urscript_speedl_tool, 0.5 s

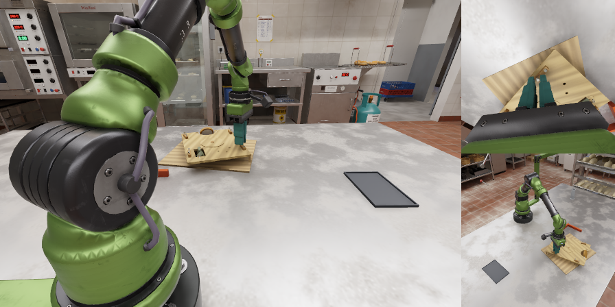R 28 255 644, 0 100 0, -42 0 -91, 11. Camera 314, -1 43 90, 100 1 0

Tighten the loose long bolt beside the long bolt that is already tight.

speedl(in_tool([0.002, 0.006, 0.000, 0.00, -0.01, -1.45]), a=5)
rq_move(225)
